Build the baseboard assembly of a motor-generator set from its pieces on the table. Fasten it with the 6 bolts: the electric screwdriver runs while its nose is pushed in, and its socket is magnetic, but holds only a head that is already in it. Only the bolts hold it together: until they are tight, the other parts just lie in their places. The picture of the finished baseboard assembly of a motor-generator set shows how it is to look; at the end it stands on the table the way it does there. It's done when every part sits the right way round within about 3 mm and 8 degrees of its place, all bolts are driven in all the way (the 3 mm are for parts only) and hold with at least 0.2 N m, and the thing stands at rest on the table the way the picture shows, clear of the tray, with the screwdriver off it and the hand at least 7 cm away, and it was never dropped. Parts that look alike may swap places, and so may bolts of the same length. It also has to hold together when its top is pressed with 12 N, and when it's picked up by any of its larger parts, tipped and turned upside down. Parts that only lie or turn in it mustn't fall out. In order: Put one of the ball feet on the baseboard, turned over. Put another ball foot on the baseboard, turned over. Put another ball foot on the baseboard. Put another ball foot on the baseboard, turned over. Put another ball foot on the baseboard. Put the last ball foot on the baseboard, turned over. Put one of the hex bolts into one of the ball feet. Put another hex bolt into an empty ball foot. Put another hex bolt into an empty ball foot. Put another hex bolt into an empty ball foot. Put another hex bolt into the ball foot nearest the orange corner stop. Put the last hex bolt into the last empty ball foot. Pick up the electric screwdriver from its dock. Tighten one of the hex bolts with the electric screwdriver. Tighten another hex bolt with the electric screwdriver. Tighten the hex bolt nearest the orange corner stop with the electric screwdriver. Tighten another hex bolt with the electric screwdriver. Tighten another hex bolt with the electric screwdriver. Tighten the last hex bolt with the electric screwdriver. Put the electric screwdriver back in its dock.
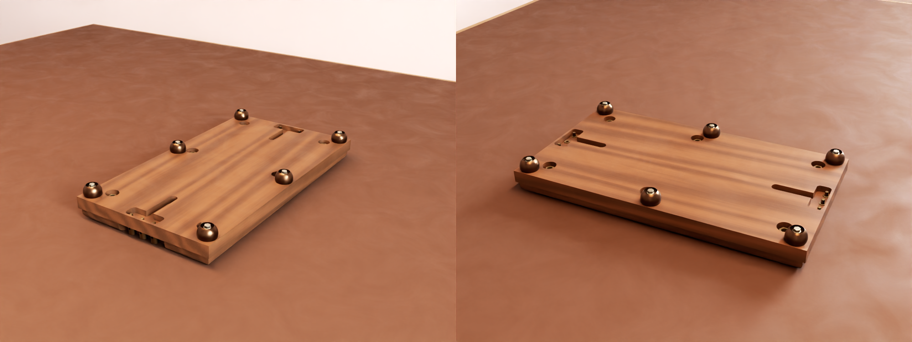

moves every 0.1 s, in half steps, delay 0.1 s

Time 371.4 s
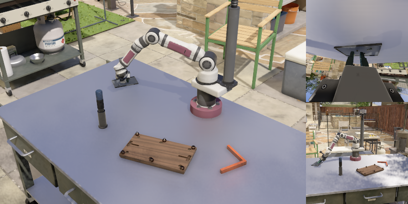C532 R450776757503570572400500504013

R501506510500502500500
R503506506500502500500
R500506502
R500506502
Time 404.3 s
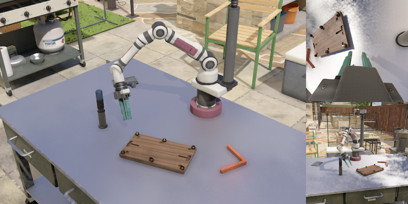C532 R462763640518585451448550569030

R508504602519562464500
R506500602521564466500
R506502602521566466500
R504506602519568466500
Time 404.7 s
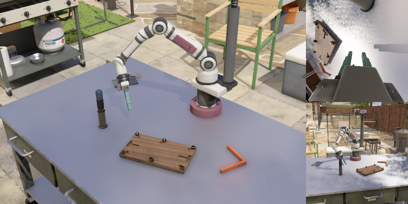C532 R464764662518587454500547588030

R502508598519568468500
R499506595519566472500
R496506599520566474500
R492508605522568474500
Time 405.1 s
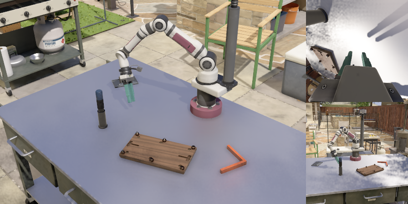C532 R464765683515589456553530580030

R488510606520566476500
R488512604520564480500
R488514602520564482500
R484512604519564484500
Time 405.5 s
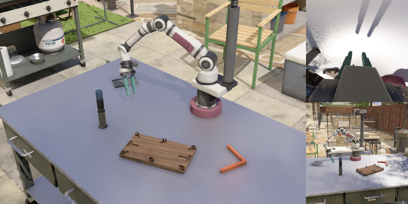C532 R462767705511592462588509547030

R482512606519562486500
R482512606519558488500
R482512608517556492500
R483512612520558494500
